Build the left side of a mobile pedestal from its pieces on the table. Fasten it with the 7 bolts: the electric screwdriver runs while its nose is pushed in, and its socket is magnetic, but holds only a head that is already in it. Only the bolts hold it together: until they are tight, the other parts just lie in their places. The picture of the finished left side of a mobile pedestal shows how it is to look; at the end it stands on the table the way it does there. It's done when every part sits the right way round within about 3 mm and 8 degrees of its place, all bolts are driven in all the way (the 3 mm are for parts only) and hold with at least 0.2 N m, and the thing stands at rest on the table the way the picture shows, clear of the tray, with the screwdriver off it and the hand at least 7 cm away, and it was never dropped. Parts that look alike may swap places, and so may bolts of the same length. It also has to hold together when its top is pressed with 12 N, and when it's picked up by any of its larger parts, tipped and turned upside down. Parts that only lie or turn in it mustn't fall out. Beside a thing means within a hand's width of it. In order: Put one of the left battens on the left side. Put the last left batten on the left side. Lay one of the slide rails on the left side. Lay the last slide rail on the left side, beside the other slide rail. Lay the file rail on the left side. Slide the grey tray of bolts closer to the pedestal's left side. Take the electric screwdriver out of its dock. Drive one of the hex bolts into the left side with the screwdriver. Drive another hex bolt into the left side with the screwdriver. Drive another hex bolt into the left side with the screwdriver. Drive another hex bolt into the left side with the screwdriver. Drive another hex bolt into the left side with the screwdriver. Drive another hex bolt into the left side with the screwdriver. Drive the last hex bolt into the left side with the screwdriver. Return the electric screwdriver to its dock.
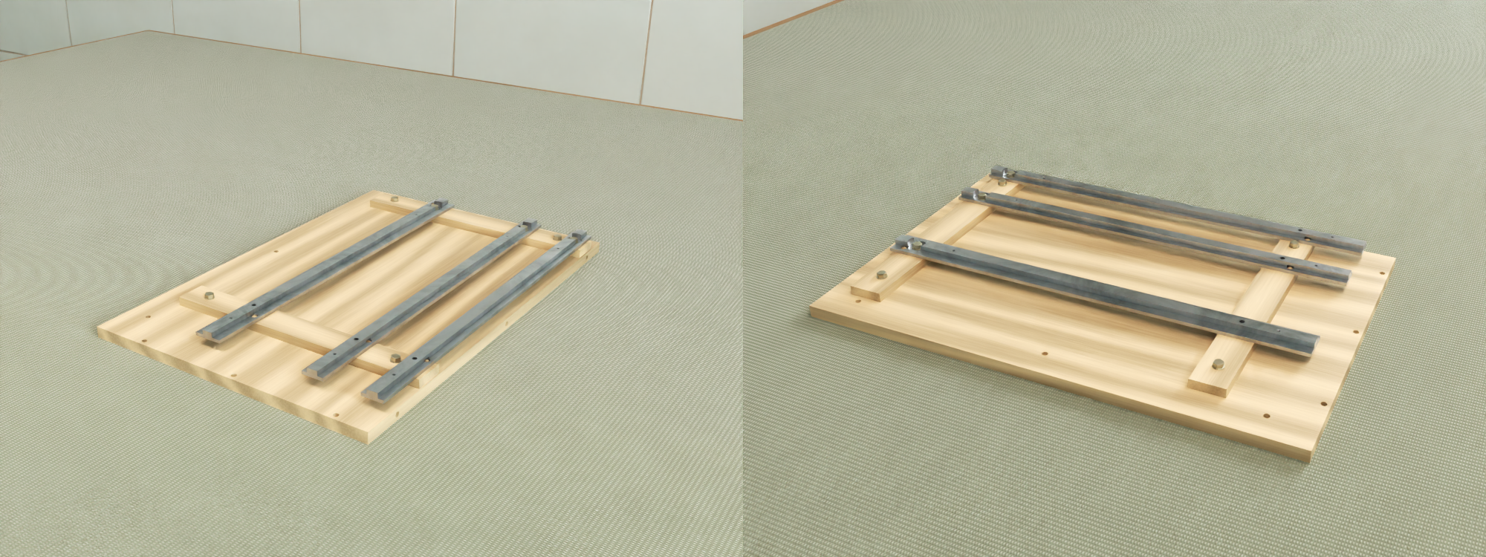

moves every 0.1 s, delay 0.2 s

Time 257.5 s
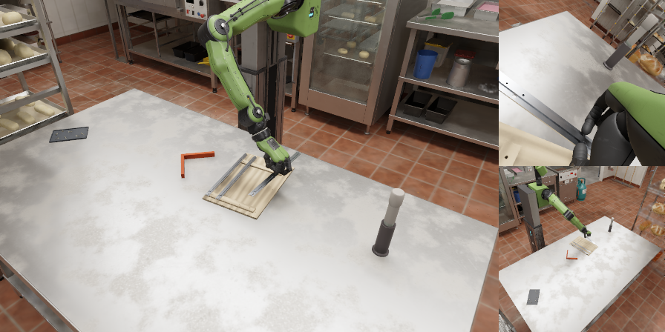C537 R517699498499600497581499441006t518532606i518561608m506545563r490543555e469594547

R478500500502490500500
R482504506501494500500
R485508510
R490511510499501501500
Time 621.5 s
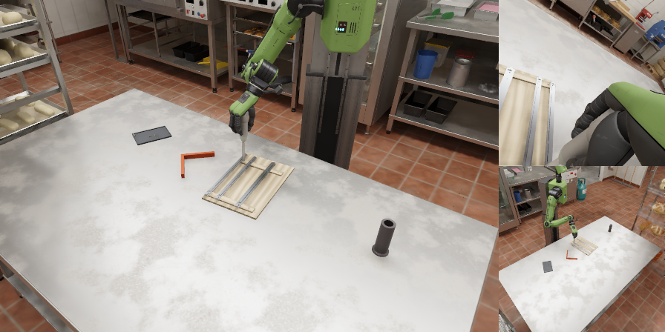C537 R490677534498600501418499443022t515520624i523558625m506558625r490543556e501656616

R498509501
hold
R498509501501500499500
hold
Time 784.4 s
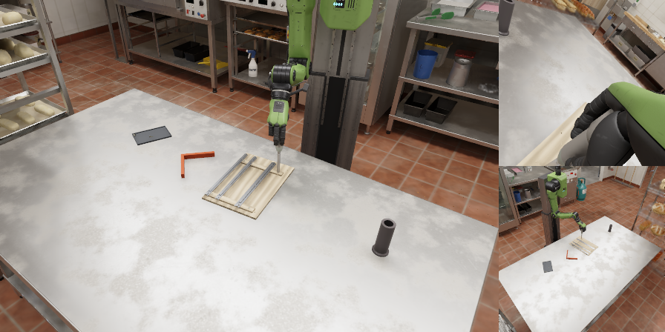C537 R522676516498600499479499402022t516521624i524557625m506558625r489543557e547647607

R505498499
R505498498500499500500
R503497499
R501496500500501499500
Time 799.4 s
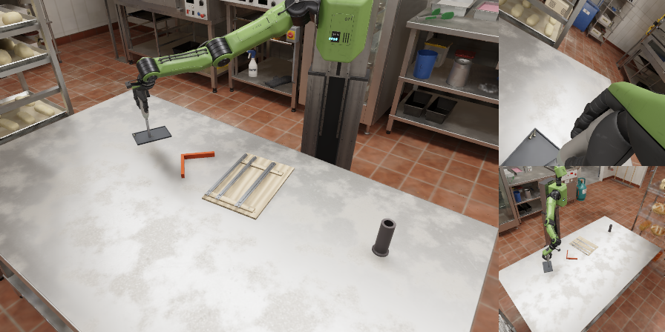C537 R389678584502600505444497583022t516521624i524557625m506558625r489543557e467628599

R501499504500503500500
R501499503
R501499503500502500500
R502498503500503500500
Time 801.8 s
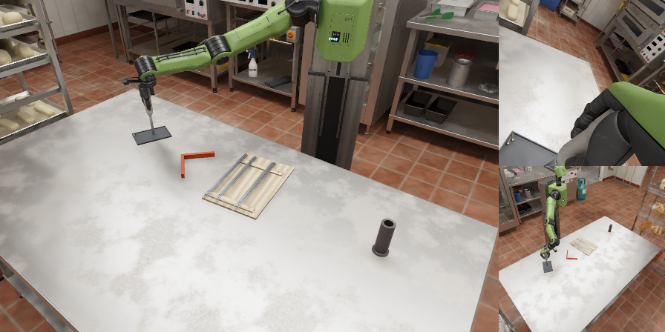C537 R393678590503600505466497594022t516521624i524557625m506558625r489543557e467626598

R503499501500503500500
R503499500
R503499500500502500500
R503499500500503500500
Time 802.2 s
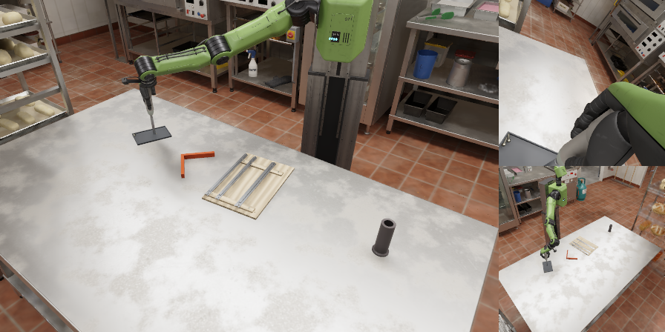C537 R394678590503600504469497595022t516521624i524557625m506558625r489543557e467626598

R503499501500503500500
R503498501500503500500
R503498501500503501500
R503498500500503501500
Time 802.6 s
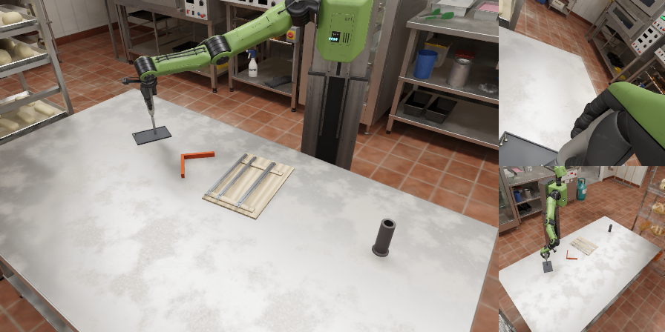C537 R395678591503600504473497596022t516521624i524557625m506558625r489543557e467626598

R503499500500503500500
R503499500t500520495
R503499500500502500500
R503498500500503500500
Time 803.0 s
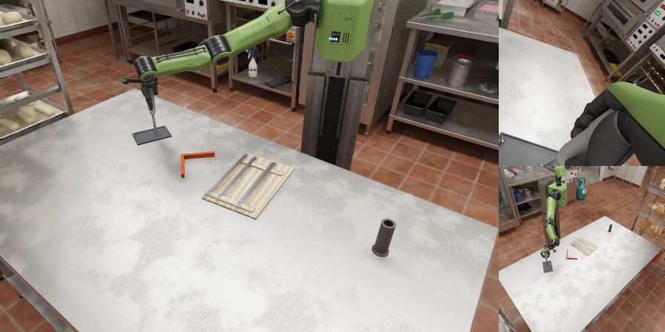C537 R396679591503600504477496597022t516521624i524557625m506558625r489543557e467626597

R503498500500503500500
R502498501500503500500
R502498501500503500500
R502498500500503500500
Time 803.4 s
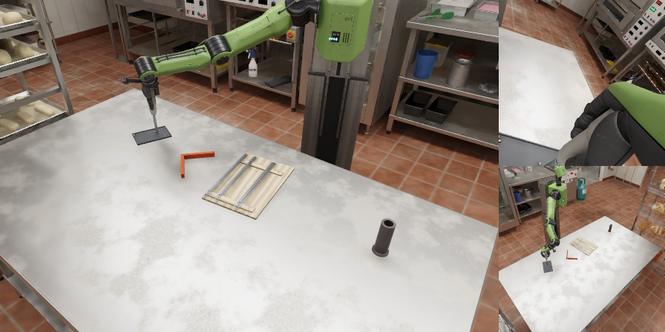C537 R397678591503600504481496598022t516521624i524557625m506558625r489543557e467626597

R503499500500503500500
R503499500500503500500
R503499500500503500500
R503499499500502500500
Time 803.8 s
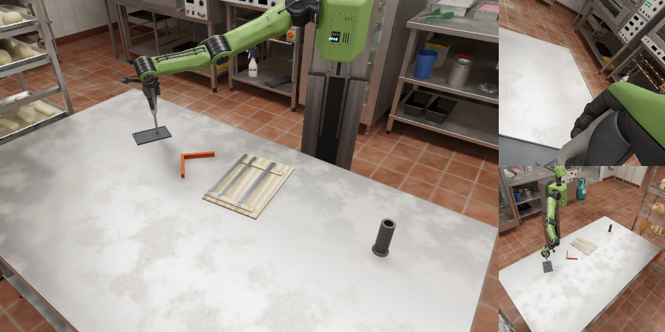C537 R397678591503600504485497599022t516521624i524557625m506558625r489543557e467625596

R503499499500502500500
R503498499500503500500
R503498499500503500500
R503498498500503500500t501520495
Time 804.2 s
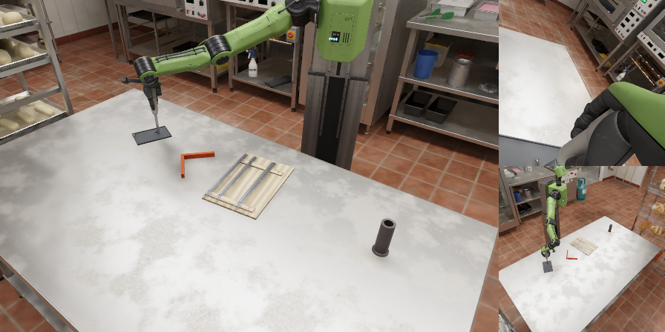C537 R398679591503600504489497599022t516521624i524557625m506558625r489543557e467625596

R504498498500503500500
R504498498500503500500
R504499498500502500500
R504499498500502500500
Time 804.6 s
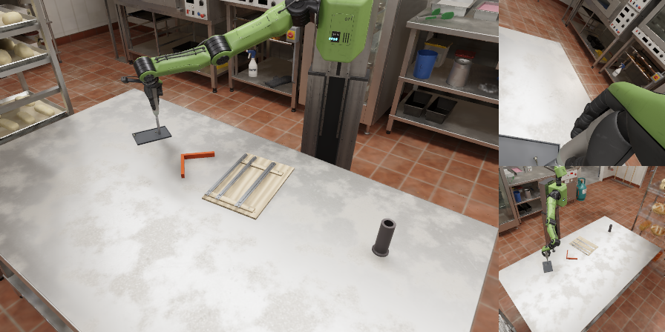C537 R400678590503600504493497600022t516521624i524557625m506558625r489543557e467625595

R504499498500503500500
R504499497500503500500
R504499496500502500500
R504498496500502500500
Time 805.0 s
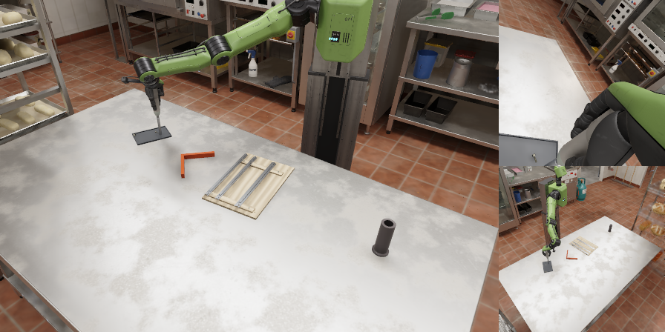C537 R401678589504600504497497600022t516521624i524557625m506558625r489543557e467625594

R503495497500502500500
R502492499500502500500
R500488502500503500500
R499485505499504500500
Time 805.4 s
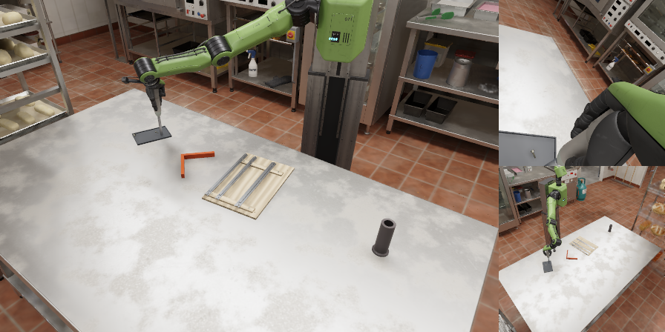C537 R402677588504600504500496600022t516521624i524557625m506558625r489543557e467625594

R499486506499504499500
R500492504
hold
hold
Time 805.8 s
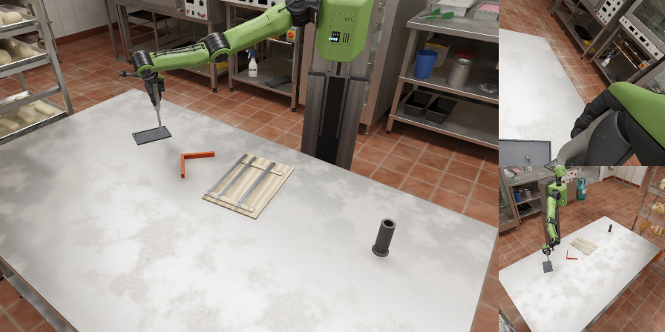C537 R402673589505600502504497600022t516521624i524557625m506558625r489543557e466622594

hold
R501498500
hold
hold
hold
hold
Rm500492496
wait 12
Rt502520495
hold
hold
hold
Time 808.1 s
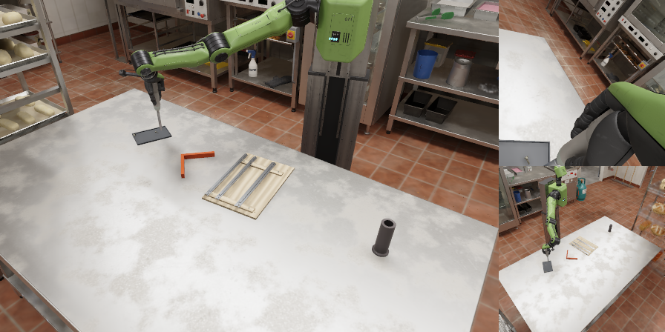C537 R402673589505600503504497600022t516521624i524557625m507558625r489543557e466622594

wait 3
R500494500
R500486500e500491501
R501478500e500481501
R501476500e500476500
R501480500e501480499
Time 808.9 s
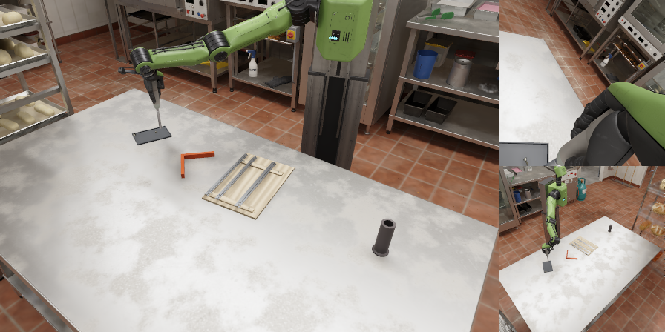C537 R402668589505600503504497600022t516521624i524557625m507558625r489543557e466619595

R501488500
hold
hold
hold
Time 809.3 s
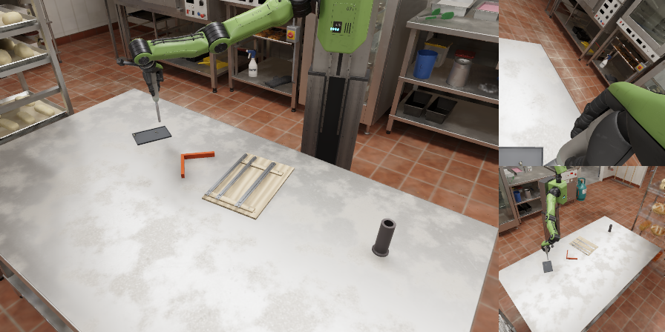C537 R402663589505600503504497600022t516521624i524557625m507558625r489543557e466613595

hold
hold
hold
hold
hold
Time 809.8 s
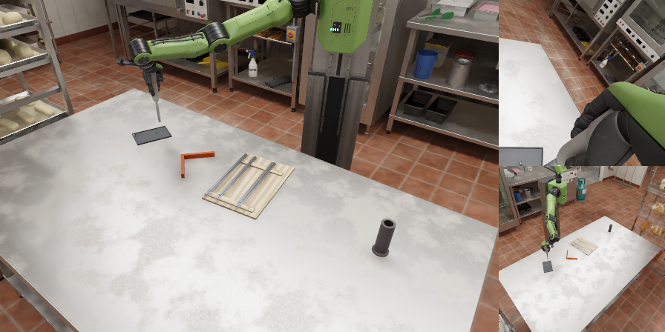C537 R402663589505600503504497600022t516521624i524557625m507558625r489543557e466614595

hold
R500499498500499500500
R499500496499497500500
R499500494499496500500
R500499493499495500500
R501499492499494500500
R501499491499493500500
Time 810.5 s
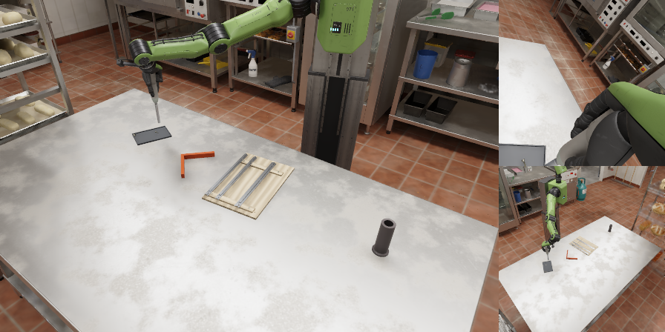C537 R401663588505600502500498600022t516521624i524557625m507558625r489543557e466614594

R501500489499491500500
R501500486499489500500
R502501481499486500500
R502500478499483500500
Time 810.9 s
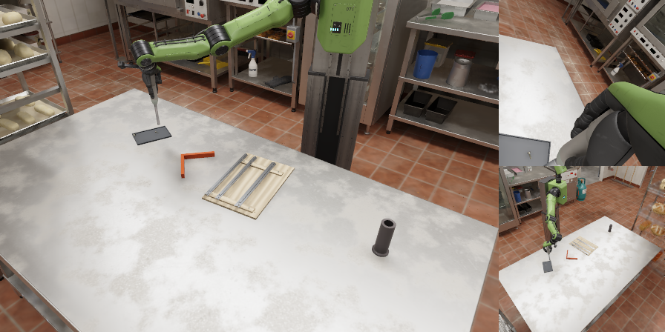C537 R401663584505600502489499599022t516521624i524557625m507558625r489543557e467617594

R502500477498482499500
R502499476498482499500
R503500476498481500500
R503500476499481501500
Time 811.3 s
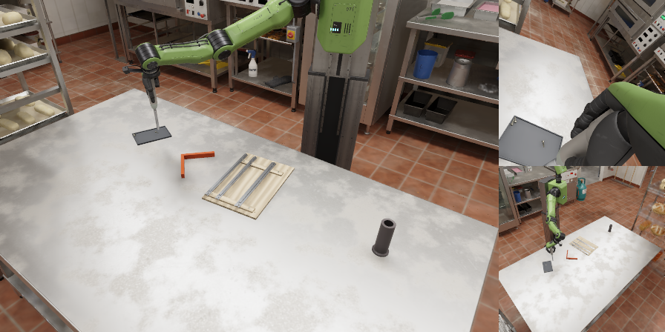C537 R402664575506600501465501594022t516521624i524557625m507558625r489543557e469621594

R503500476499481501500t501520496
R503499476498481500500
R504499476499482500500
R504498475499482500500
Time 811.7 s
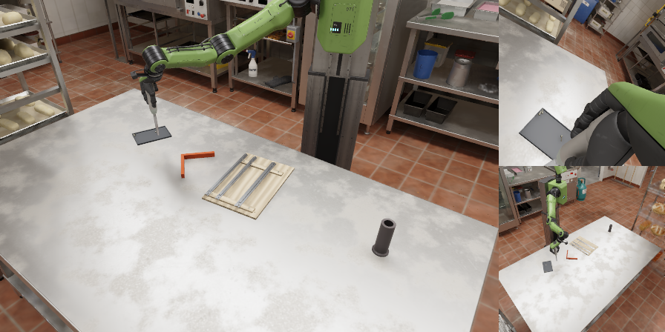C537 R403665565505600501441502580022t516521624i524557625m507558625r489543557e471625594

R504498474499481501500
R505498474499481501500t501520495
R505499474499481501500
R505499474499481501500
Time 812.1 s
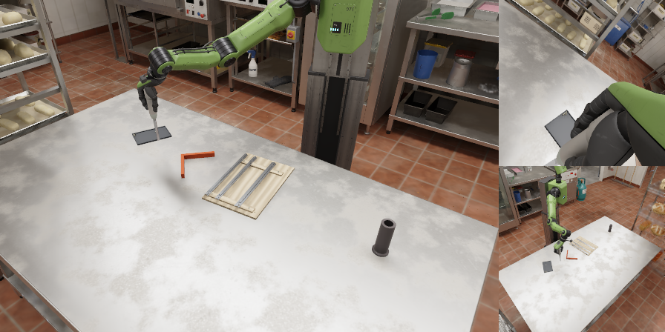C537 R405664554504600501421503561022t516521624i524557625m507558625r489543557e473628593

R506499473499482501500
R507498473500482501500
R508497473500481501500
R508498473500481501500
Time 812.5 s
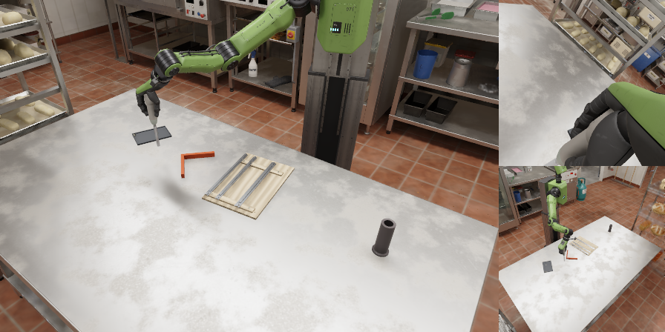C537 R407665544503600501408502538022t516521624i524557625m507558625r489543557e475630591

R507498476500484501500
R506498479500486501500
R506499483500489501500
R505499488500491501500
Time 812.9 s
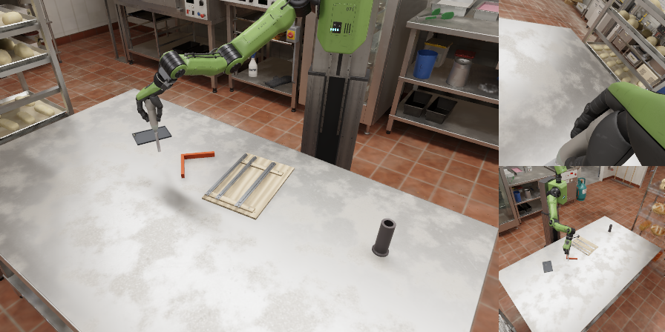C537 R410664534501600502401500514022t516521624i524557625m507558625r489543557e477632588

R503498491500494501500
R503499493500495500500
R503499493500496500500
R503499494500496500500
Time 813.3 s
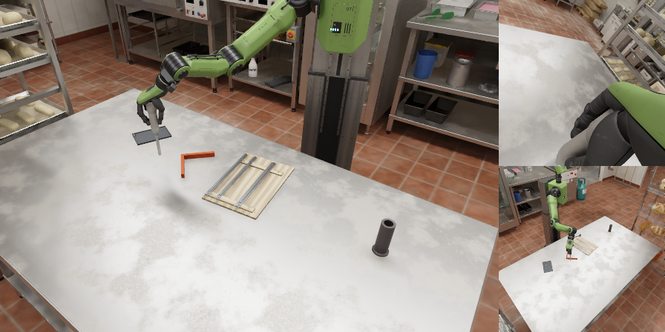C537 R411664529499600503400499502022t516521624i524557625m507558625r489543557e478632587

R502498495500496500500
R502498495500496500500
R501499496
R501499498
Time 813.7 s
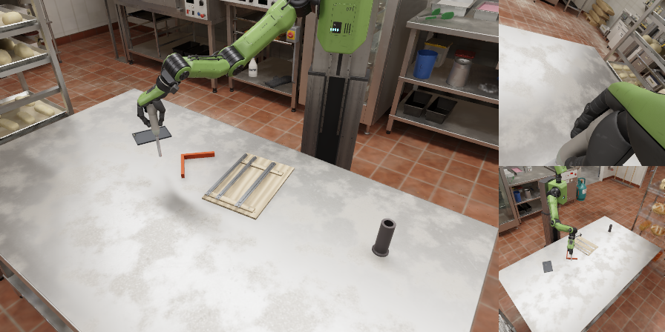C537 R412664526499600503400499496022t516521624i524557625m507558625r489543557e479633586

hold
hold
hold
hold
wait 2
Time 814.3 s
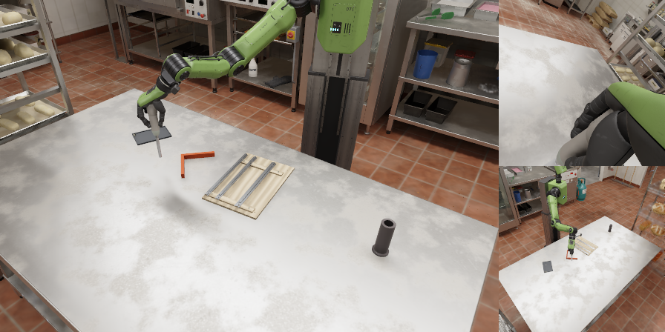C537 R412664526499600503400499495022t516521624i524557625m507558625r489543557e479633585

hold
R501497500
R501492500
R502489500
R501492500
R501496500500499500500
hold
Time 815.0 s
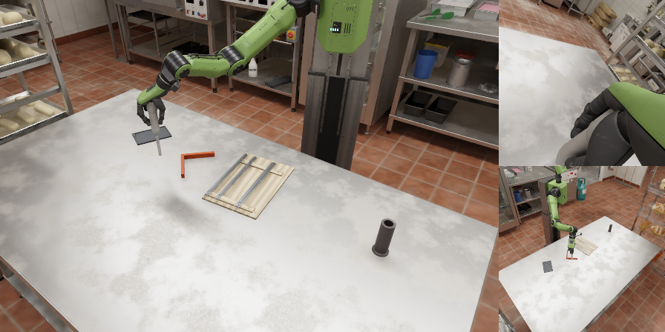C537 R413662525498600503400499495022t516521624i524557625m507558625r489543557e479632585

R501499500500500500500
hold
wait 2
B500500498
R497499504500501500500 B500500488
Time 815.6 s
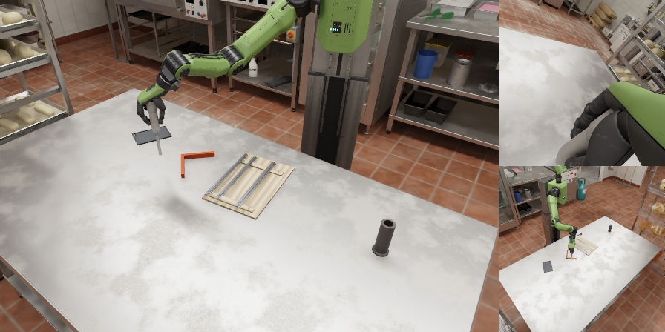C537 R413662525498600504400499495022t516521624i524557625m507558625r489543557e479632585

R491499514501504501500 B500500472
R483499528503507502500 B500500454
R480499536503508502500 B500500441
R482499536503508502500 B500500433
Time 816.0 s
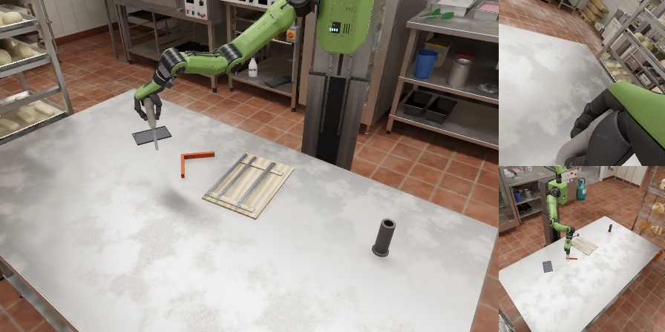C537 R403662544498600506400497507021t516521624i524557625m507558625r489543557e475631596

R488500528502507502500 B500500430
R494499517502504501500 B500500433
R500498504501501500500 B500500441
R504497490499498500500 B500500453
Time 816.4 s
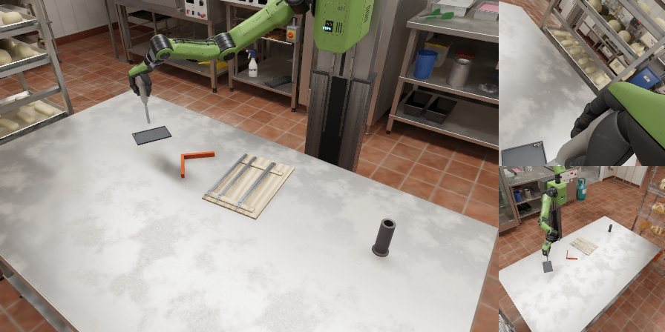C537 R389662595498599511407494536021t516521624i524557625m507558625r489543557e472630625

R507498476498495500500 B500500469
R509497465497492499500 B500500486
R509497459496491499500
R508497463496492499500
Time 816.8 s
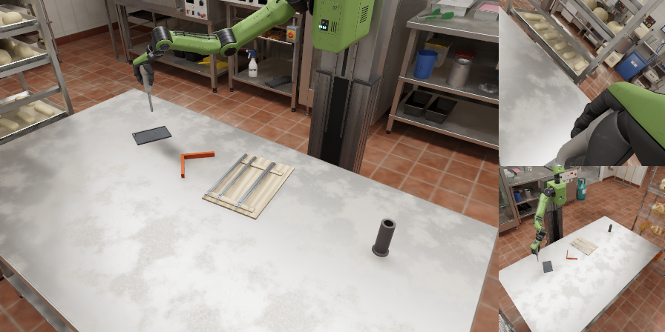C537 R389662607499600508408496539021t516521624i524557625m507558625r489543557e474631633

R506498475497494499500
R503498488
hold
hold
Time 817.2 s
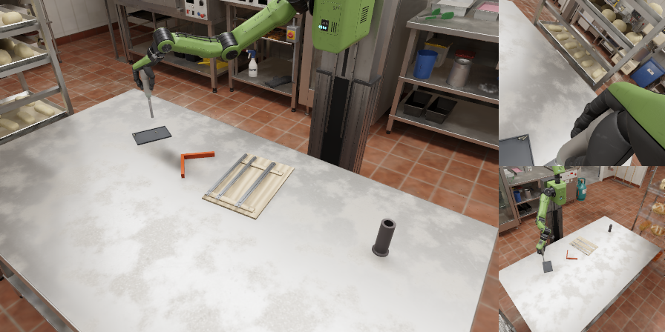C537 R392662595500600504405498531021t516521624i524557625m507558625r489543557e475632627

hold
hold
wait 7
R500496500
R500494501500501500500
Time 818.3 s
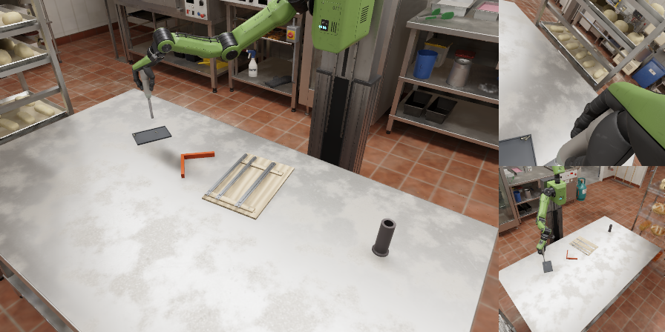C537 R391662595500600504405499531021t516521624i524557625m507558625r489543557e475632627

R500492501
R501492501
hold
hold
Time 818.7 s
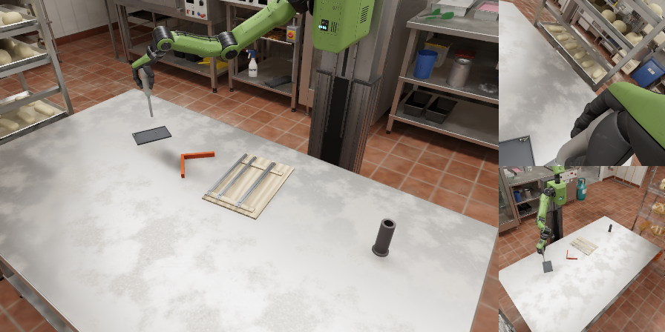C537 R391659595500600504405499532021t516521624i524557625m507558625r489543557e474631627

hold
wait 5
R500501500
R500507500e500509500
R501516500e500519500
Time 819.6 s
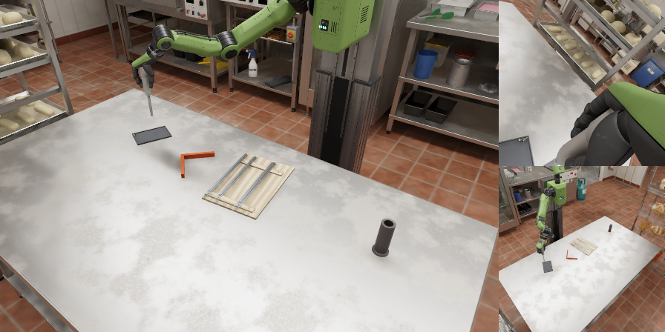C537 R391659595500600504405499532021t516521624i524557625m507558625r489543557e474631627

R501523500e500525500
R500524500e500526500
R500521500e500523500
R501515500
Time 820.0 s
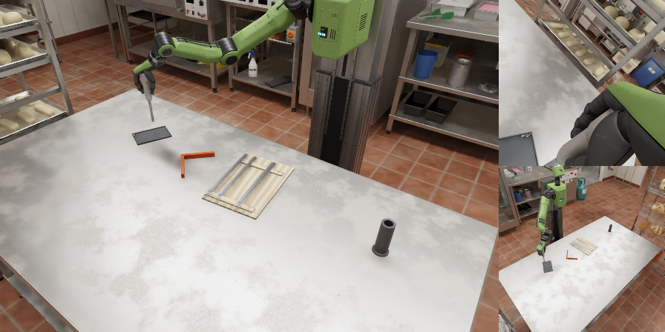C537 R391669595500600504405499532021t516521624i524557625m507558625r489543557e474640627

hold
hold
hold
hold
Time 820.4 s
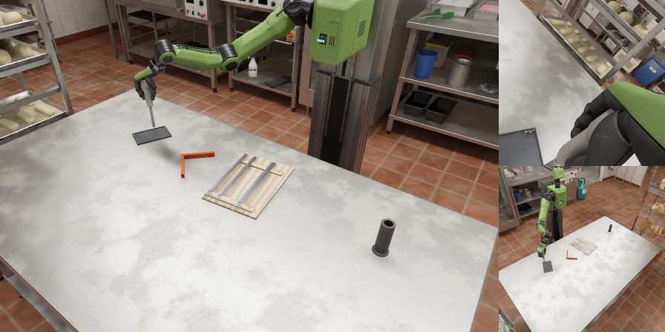C537 R391672596500600504405499532021t516521624i524557625m507558625r489543557e474644627

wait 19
Ri498492497
hold
hold
hold
hold
hold
hold
R501501496500499500500
R501505489499495500500
R501508485500493500500
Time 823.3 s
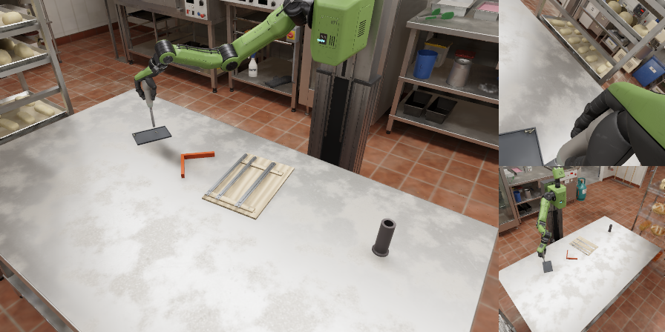C537 R391673595500600504405499531021t516521624i524557625m507558625r489543557e474644627

R501510488500494500500
R501509494
R502506500
R501502502500501501500
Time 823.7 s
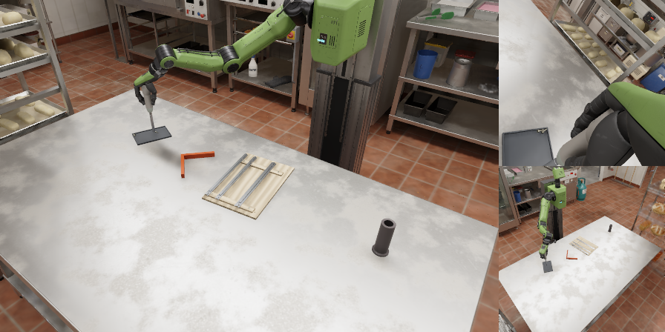C537 R392677591500600504403499524021t516521624i524557625m507558625r489543557e476645625

R502499504500502501500
R502498505500502500500t500520496
R502498505500503500500
R502499504500503500500t500520495m499493497
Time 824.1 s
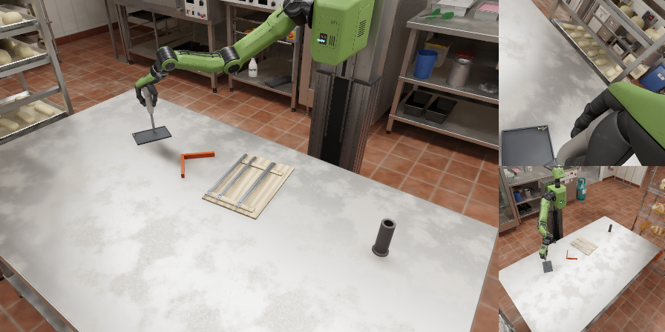C537 R392678592499600504403498526021t516521624i524557625m507558625r489543557e476646626

R503499504500502500500
R503499504500502500500
R504499505500503500500
R504499504500503500500
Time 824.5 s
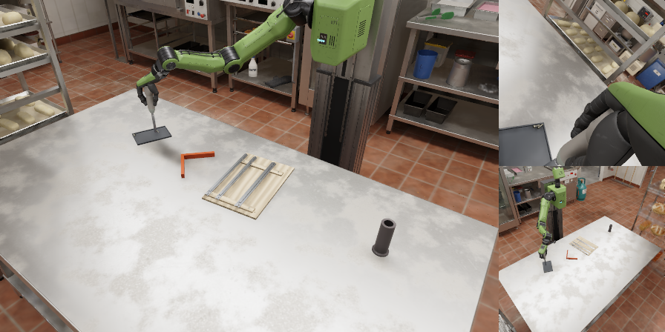C537 R393678594499600504405498530021t516521624i524557625m506558625r489543557e476647628

R504499504500503500500
R505499503
R506499503500502500500
R507498503500503500500
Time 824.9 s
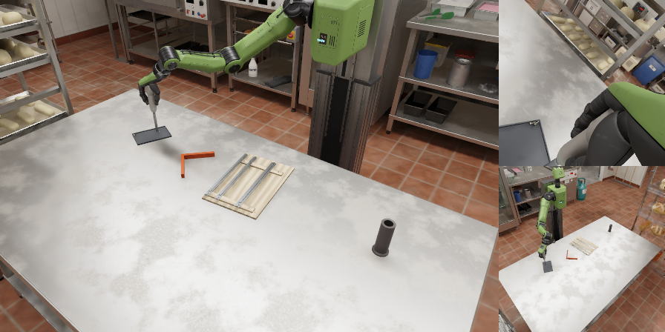C537 R395678596499600504406498533021t516521624i524557625m506558625r489543557e477647630

R507498502500503499500
R507499501500502499500
R507499500
R508499500500501500500
